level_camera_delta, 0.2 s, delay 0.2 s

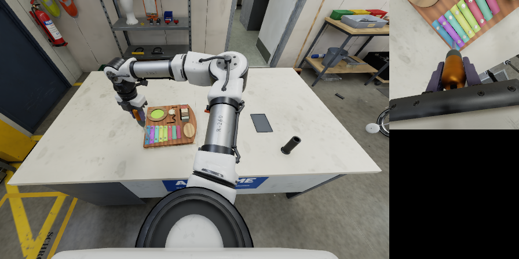R -253 479 447, 0 100 0, 94 0 -34, 34. Base. Head 0 52. Camera 683, 0 79 62, 100 0 0

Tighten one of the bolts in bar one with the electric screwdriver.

R499507499500500500466 B500500500 E500500
